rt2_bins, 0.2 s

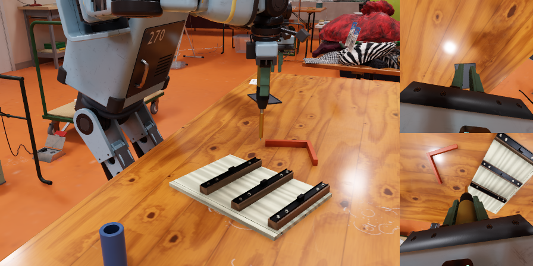R 492 -199 218, -1 7 -100, 31 -95 -7, 32. L 401 313 155, 1 -2 -100, -93 -36 0, 14. Base. Camera 731 -1110 471, -38 85 -37, 91 41 -2

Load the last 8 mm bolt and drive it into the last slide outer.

0 122 117 121 119 124 136 255 125 131 128 130 128 127 222 128 128 128
